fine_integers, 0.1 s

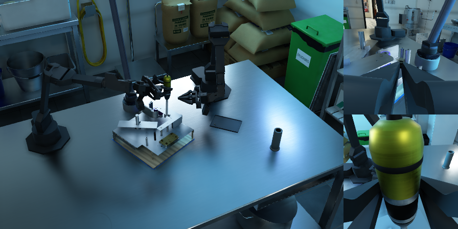R 326 76 312, -4 94 -35, 100 5 0, 34. L 222 185 147, -44 -89 -13, -90 44 0, 2. Camera 1635 -504 1308, -71 32 -63, 42 91 -1
32604,7601,31166,-14256,-14929,-9925,3399,22160,18539,14711,9370,-15090,8224,184

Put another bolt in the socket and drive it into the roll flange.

28896,10666,32092,-14010,-15107,-9787,2927,21865,17873,14806,9415,-14990,8163,0
